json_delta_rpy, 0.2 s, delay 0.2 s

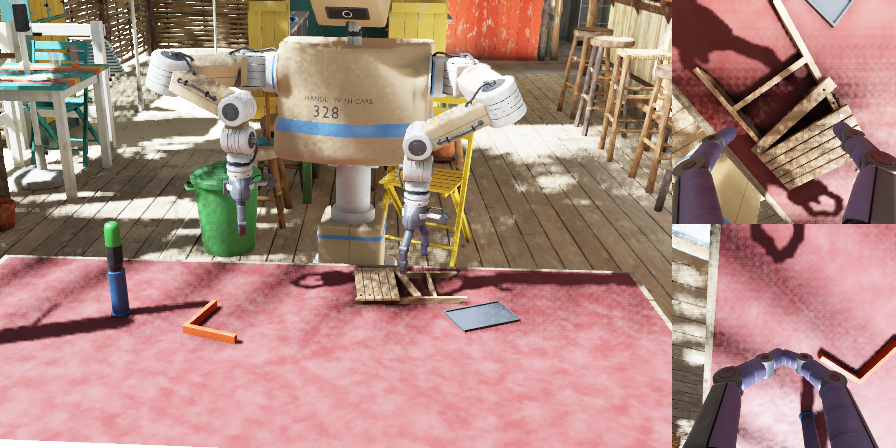R 345 -236 152, 1 0 -100, 96 29 0, 0, tips 0 -6 144, 0 1 143. L 297 182 86, 0 0 -100, 92 -39 0, 106, tips 0 62 146, 0 -61 146. Base. Camera 1926 194 828, -92 -12 -37, -13 99 0

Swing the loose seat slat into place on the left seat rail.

{"right": {"position": {"x": -5.5, "y": 14.6, "z": -2.5}, "rotation": {"roll": 2.1, "pitch": -0.2, "yaw": -1.0}, "thumb": {"thumb_x": 0.0, "thumb_y": -9.2, "thumb_z": 4.6}, "index": {"index_x": 0.0, "index_y": 11.8, "index_z": 8.1}}, "left": {"position": {"x": 7.7, "y": 0.0, "z": 1.8}, "rotation": {"roll": -0.9, "pitch": 0.4, "yaw": -4.5}, "grip": 0.69, "thumb": {"thumb_x": 0.0, "thumb_y": -7.9, "thumb_z": 0.9}, "index": {"index_x": 0.0, "index_y": 9.6, "index_z": 2.4}}}
